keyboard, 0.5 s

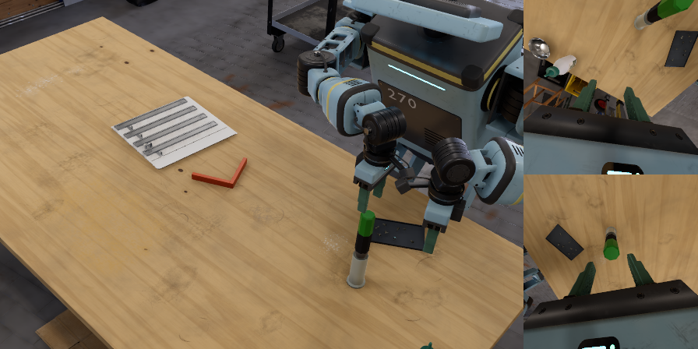R 280 995 1119, 0 100 0, -62 0 -78, 58. L 390 974 976, 0 100 0, 40 0 92, 50. Base. Camera 2036, 2 64 77, 100 -3 0

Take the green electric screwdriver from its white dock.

R> d1 f8 s1 z2
